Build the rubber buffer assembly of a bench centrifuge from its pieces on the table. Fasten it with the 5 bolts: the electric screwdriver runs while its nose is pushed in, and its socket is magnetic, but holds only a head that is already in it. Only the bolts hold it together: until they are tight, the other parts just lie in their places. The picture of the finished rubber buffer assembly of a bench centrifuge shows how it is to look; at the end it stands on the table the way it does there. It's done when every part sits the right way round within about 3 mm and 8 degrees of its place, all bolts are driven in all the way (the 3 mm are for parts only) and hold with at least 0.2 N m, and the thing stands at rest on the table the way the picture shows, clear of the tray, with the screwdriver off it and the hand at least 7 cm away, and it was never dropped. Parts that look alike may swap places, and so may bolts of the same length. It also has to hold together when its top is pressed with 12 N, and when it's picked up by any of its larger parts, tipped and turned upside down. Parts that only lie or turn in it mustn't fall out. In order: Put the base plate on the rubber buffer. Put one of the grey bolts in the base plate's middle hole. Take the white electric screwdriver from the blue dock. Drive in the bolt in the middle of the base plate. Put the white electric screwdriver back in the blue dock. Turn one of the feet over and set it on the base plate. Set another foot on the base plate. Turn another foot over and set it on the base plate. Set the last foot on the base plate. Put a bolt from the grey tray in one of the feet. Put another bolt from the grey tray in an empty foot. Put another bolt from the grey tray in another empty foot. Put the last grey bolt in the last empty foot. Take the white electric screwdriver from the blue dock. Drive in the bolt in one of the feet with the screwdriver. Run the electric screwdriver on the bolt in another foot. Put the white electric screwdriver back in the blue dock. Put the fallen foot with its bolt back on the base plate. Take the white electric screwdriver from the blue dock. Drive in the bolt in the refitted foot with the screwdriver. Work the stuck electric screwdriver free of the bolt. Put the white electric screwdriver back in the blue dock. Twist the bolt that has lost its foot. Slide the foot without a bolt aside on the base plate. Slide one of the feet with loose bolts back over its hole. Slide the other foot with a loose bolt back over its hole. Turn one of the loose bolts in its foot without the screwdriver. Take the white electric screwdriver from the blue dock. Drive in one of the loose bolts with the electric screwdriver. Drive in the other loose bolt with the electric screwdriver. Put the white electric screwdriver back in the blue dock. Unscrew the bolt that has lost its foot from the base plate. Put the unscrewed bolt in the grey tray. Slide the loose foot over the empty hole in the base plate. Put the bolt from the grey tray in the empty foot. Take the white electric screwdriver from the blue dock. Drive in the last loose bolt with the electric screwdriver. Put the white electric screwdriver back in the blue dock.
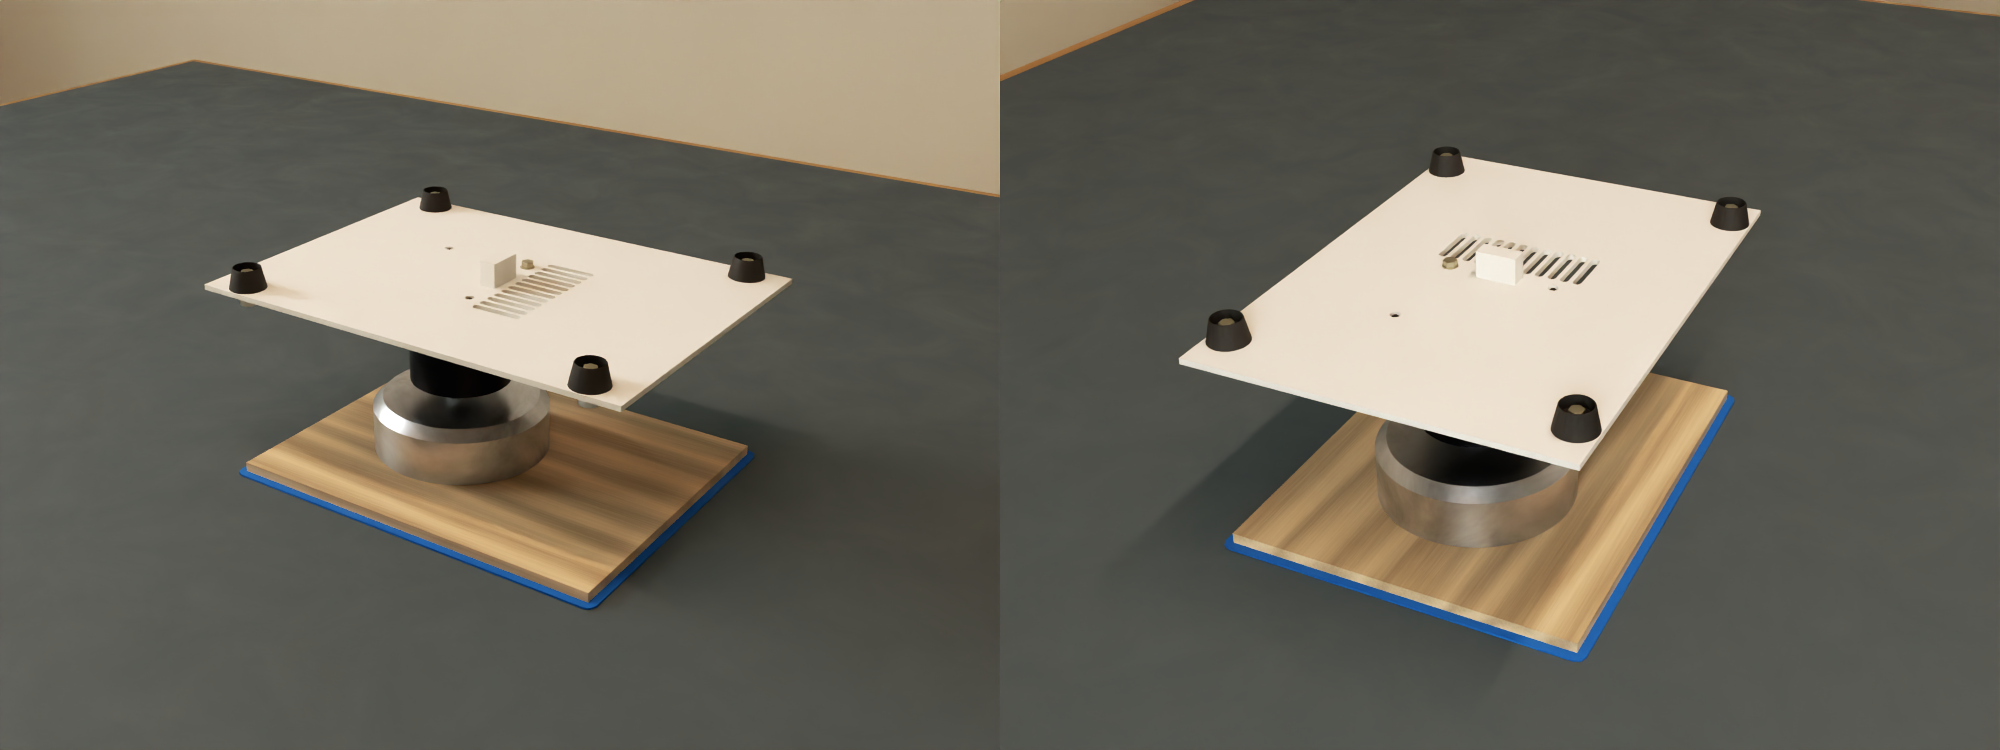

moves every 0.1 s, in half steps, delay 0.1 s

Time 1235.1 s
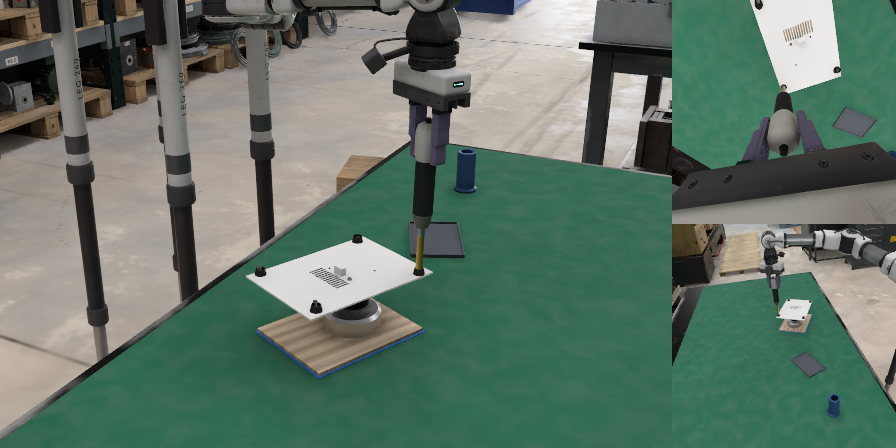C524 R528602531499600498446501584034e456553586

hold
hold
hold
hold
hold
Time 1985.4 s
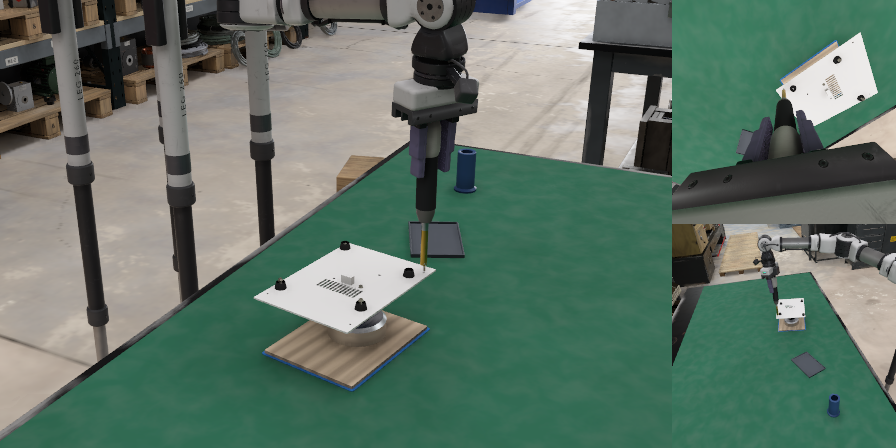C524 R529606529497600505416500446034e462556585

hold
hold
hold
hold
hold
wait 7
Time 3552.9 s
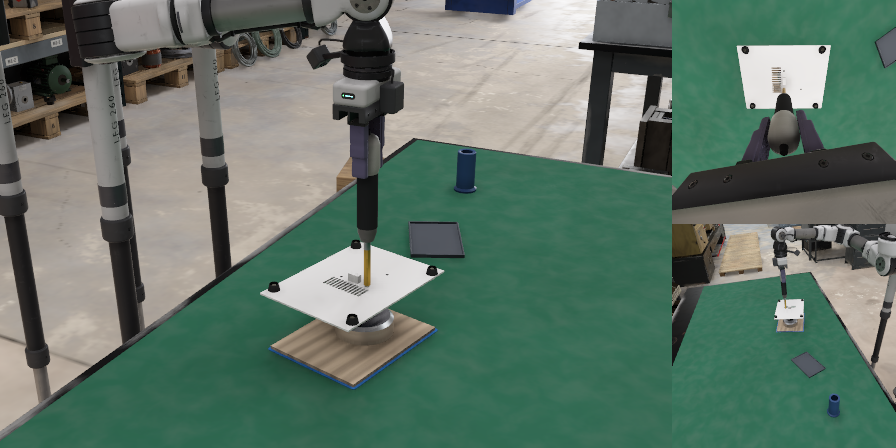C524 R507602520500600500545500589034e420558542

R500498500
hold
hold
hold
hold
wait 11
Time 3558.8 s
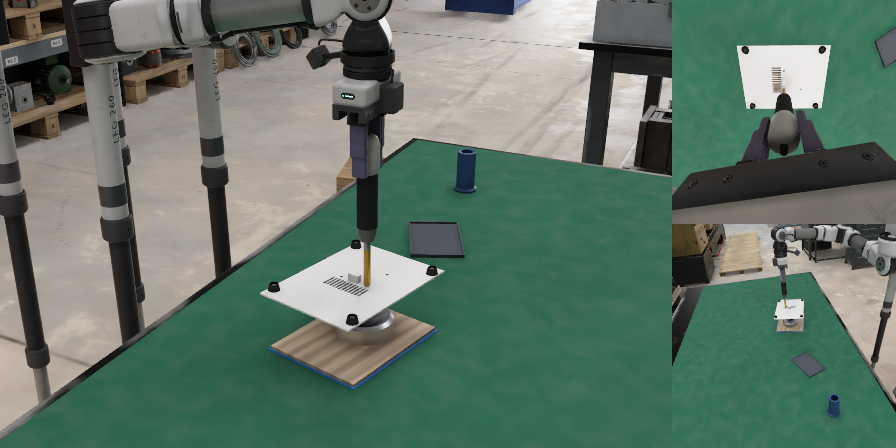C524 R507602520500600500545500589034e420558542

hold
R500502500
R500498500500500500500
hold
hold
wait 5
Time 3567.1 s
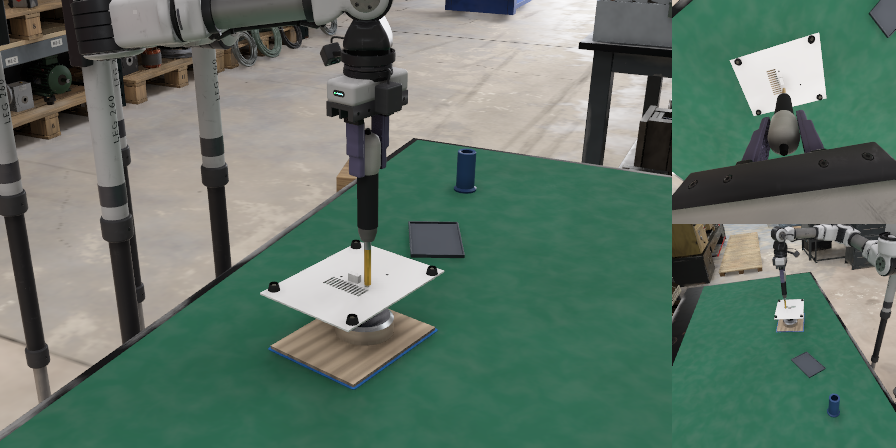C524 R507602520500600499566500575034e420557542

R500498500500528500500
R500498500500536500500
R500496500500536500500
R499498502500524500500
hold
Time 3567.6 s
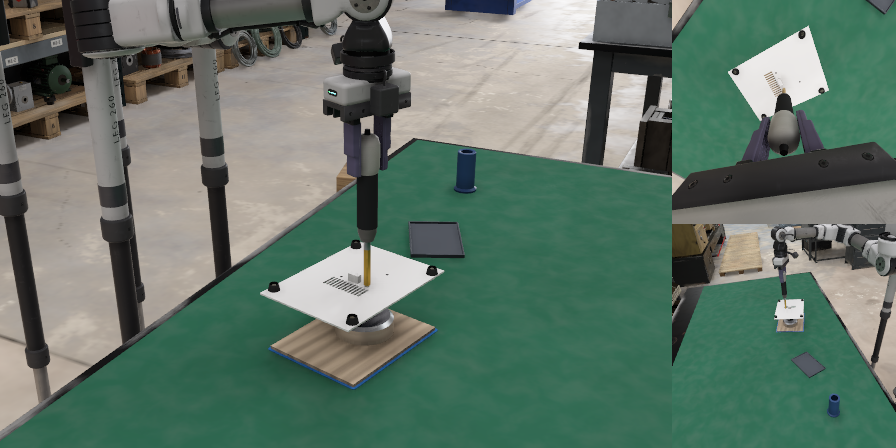C524 R507602520500600500583500556034e420556542

hold
hold
R500500500
hold
hold
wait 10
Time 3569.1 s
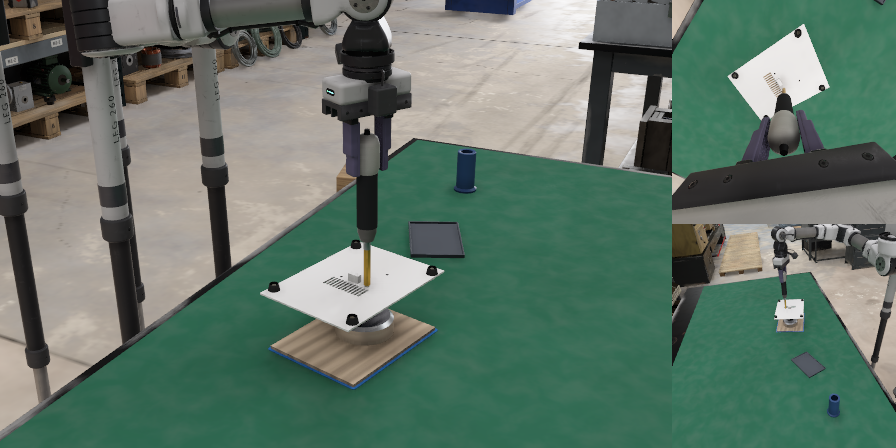C524 R507602520500600500583500555034e420556542

hold
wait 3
R499498502
R499498502500506500500
R499496502500520500500
R502496501499532502500
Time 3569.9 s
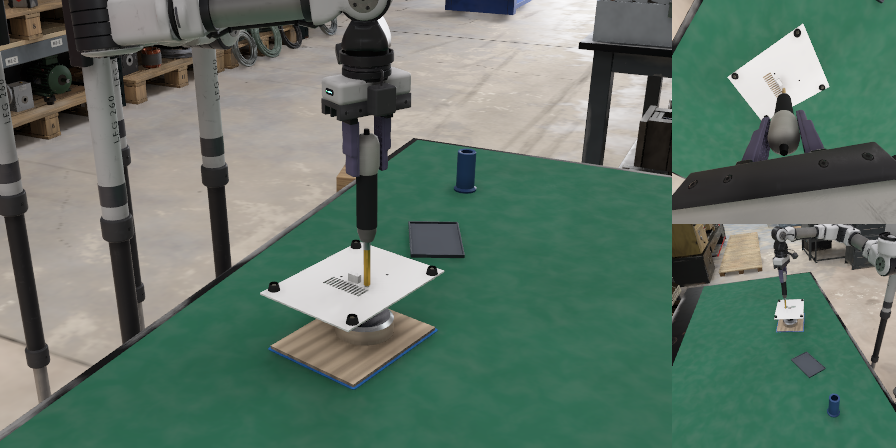C524 R507602521500600499586500550034e419555542

R502498501500536503500
R502498501500532500500
hold
R498498499
R498500499500500500500
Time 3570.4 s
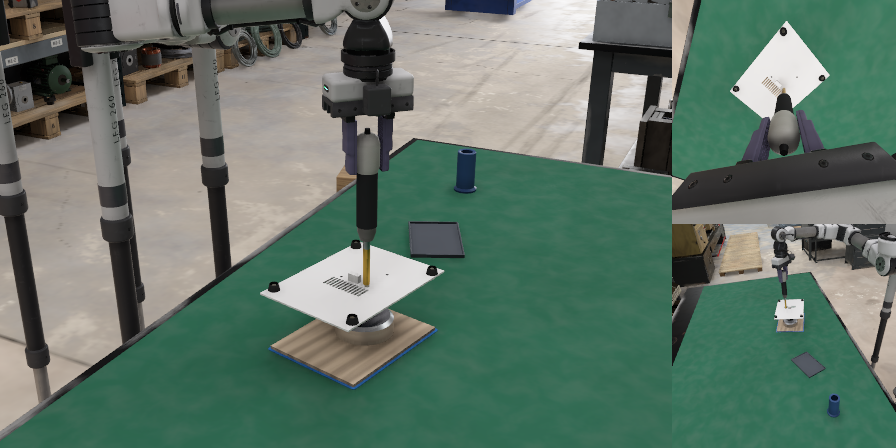C524 R507602521500600499595501532034e420554542

R500500500
hold
hold
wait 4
R501500498
hold
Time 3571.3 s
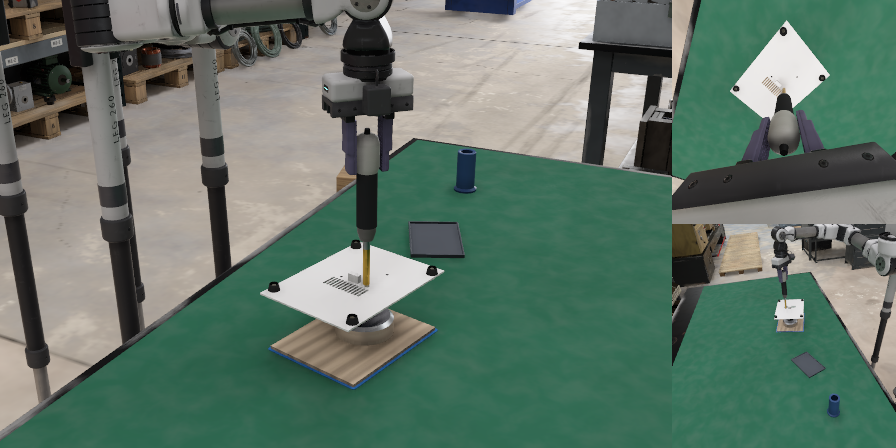C524 R507602521499600499595501532034e420554542

hold
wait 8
R503498500
R503498500500510500500
R501498498500524500500
R500496500500534500500
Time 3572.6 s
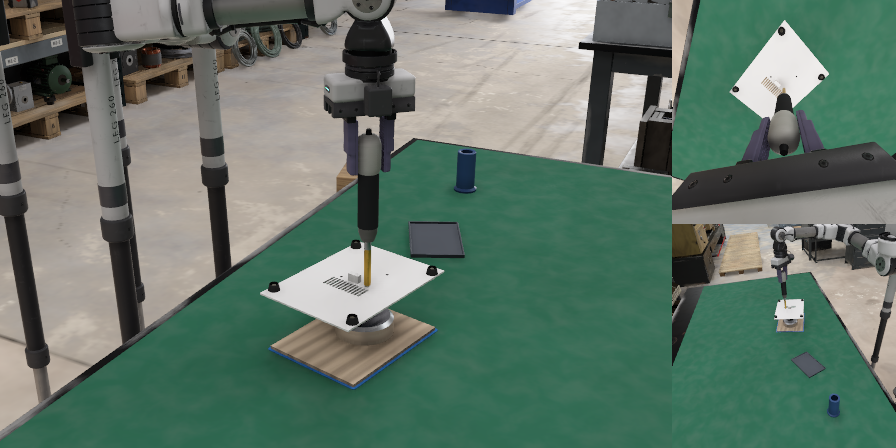C524 R508602520499600500597501525034e421554542

R500496500498538499500
R500498500498528499500
R500500500500514500500
hold
R499502502
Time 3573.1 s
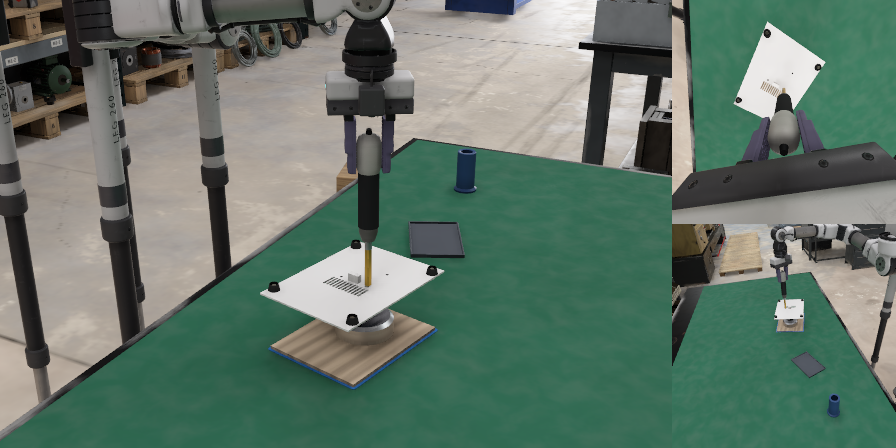C524 R508602520499600499600501506034e421553542

R497502500
hold
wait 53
R500500500
hold
hold
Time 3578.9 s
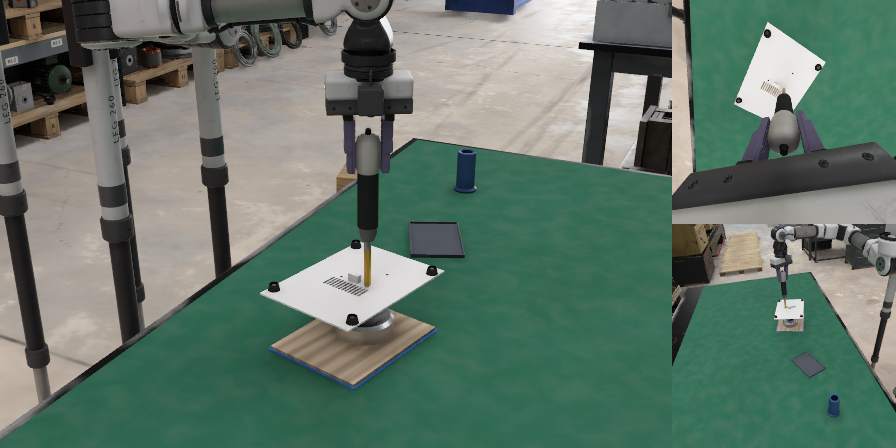C524 R508602520500600499600500506034e420553542

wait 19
R499500502
hold
hold
R499500502
hold
hold
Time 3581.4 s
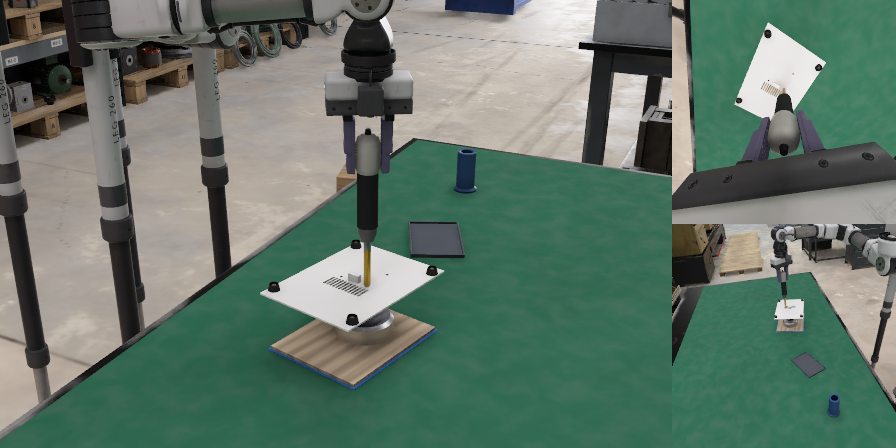C524 R507602521500600499600500506034e420553542

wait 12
R500500500500502500500
R500500500500510500500
R500500500502516501500
R500500500502518501500
R500500500500518500500
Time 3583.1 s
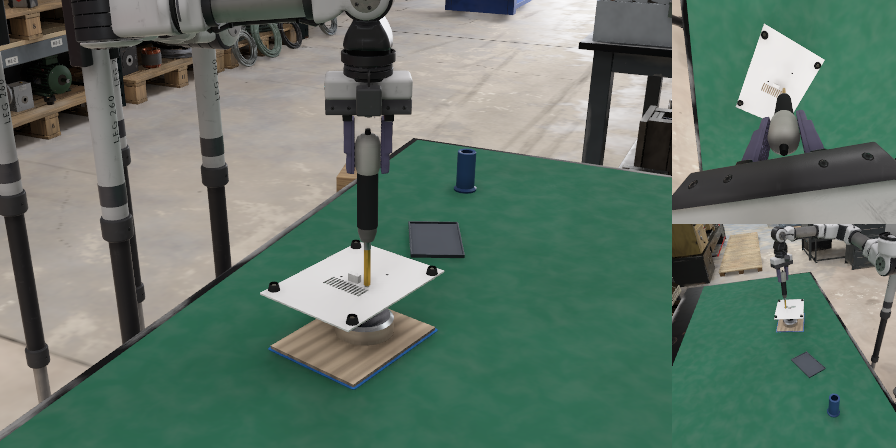C524 R508602521500600499600500497034e420553542

R499500502500518500500
R500500500500520500500
R500500500502520501500
R500500500502518501500
R499500502500518500500
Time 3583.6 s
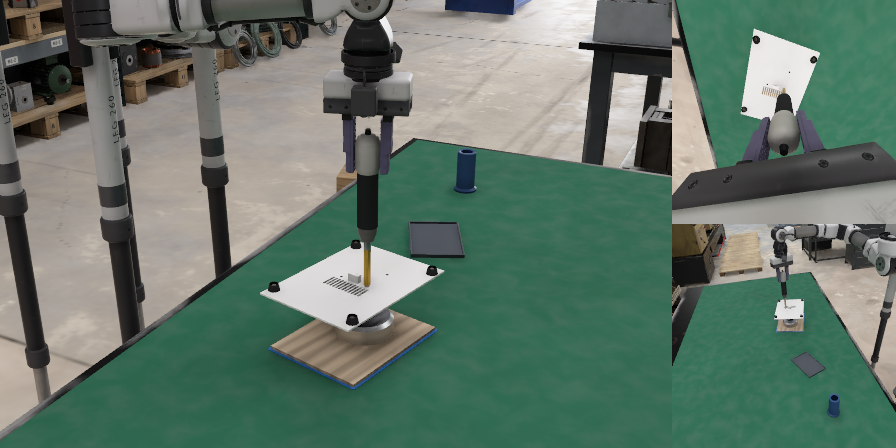C524 R508602520500600499598500481034e420552542

R497500500500518500500
R498500499502518501500
R500500500502518501500
R500500500500520503500
R499500502499520502500
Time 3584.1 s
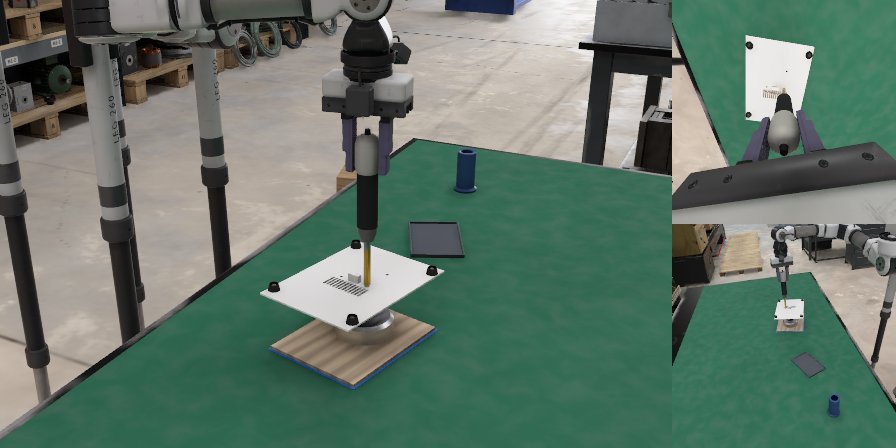C524 R507602520500600499594500465034e420551543

R500500500502518501500
R500498500502518501500
R502498501502518501500
R502498501500520500500
R499498502500520500500
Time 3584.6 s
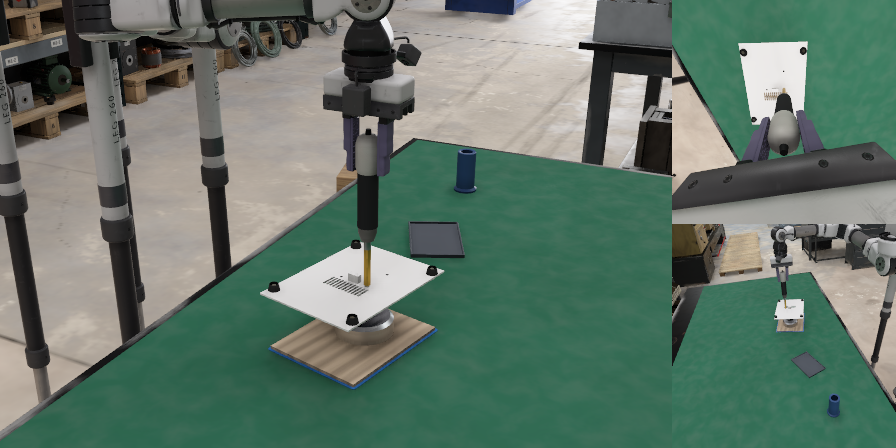C524 R508602520499600499587500450034e420550543

R498498499500518500500
R498498499502518501500
R500498500502518501500
R500498500502520501500
R499498502500516500500
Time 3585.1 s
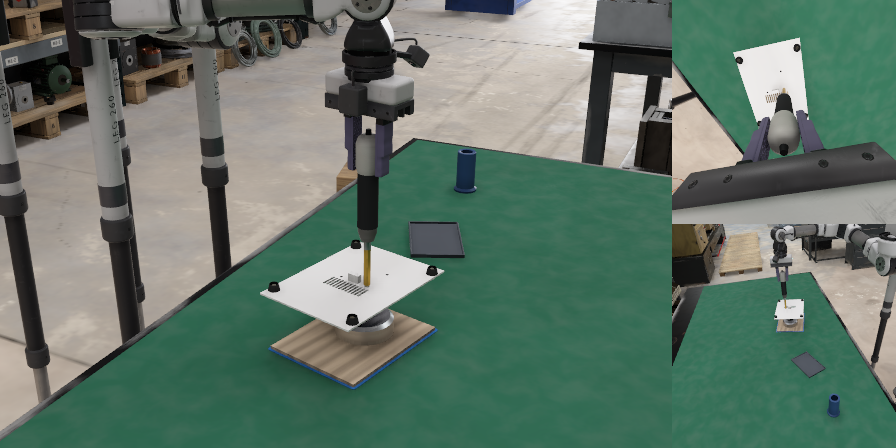C524 R508602520499600500578501437034e420550543

R499498502500510500500
hold
R500498500
hold
hold
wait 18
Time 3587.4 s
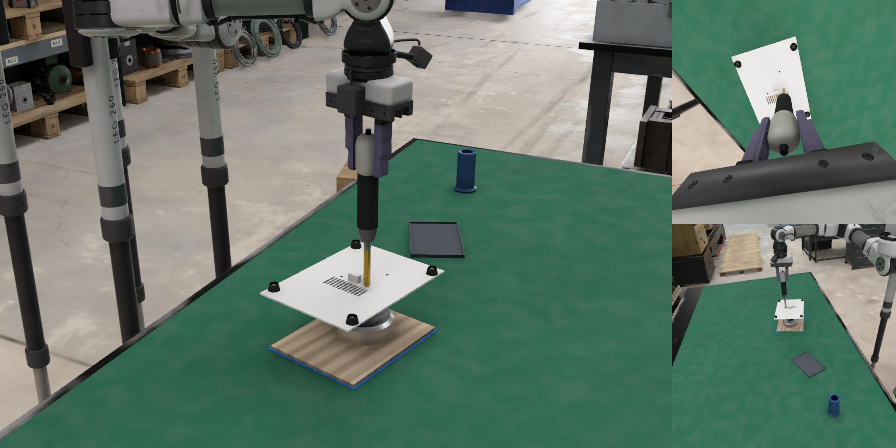C524 R508602520500600500575500434034e420549543

hold
hold
hold
hold
hold
hold
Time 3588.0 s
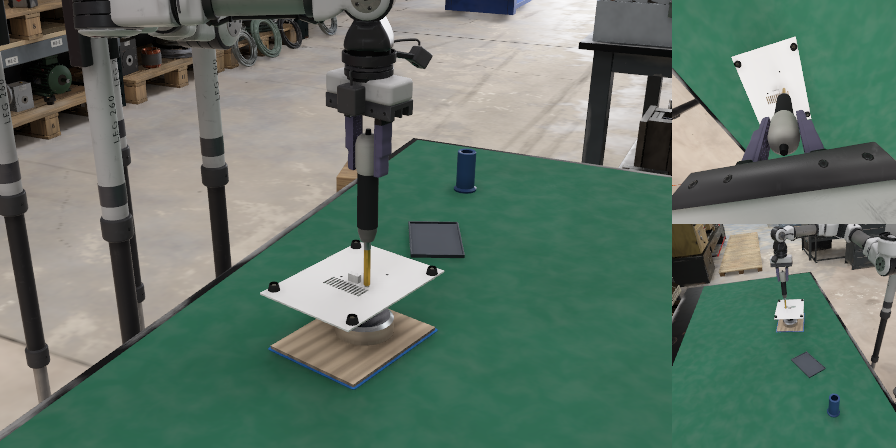C524 R508602520500600500575500434034e420549543

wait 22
R500500500
hold
R502500501
hold
R502502501
R500502500
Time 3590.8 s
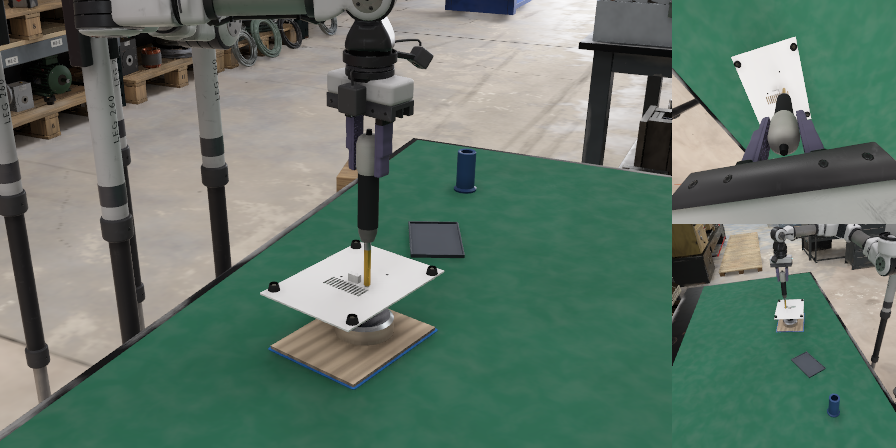C524 R508602520499600500575500434034e420549543

hold
hold
hold
hold
hold
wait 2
